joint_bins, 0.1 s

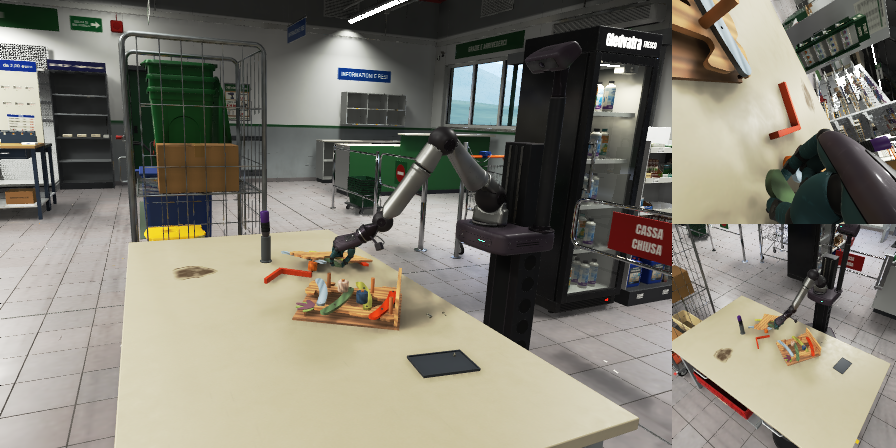R joints -9 52 -19 99 41 -19 -41, 642 -126 44, 10 -43 -90, 98 -11 16, 10, tips 16 30 124, 15 65 125, 7 45 63, -10 43 56, -22 42 51. Torso joints 643. Base. Camera 1313 1409 573, -39 -90 -22, -92 39 3

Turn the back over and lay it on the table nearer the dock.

128 128 128 128 128 128 128 28 128 123 129 128 133 129 128 128 128 128 128 128 128 128 128 128 128 128 128
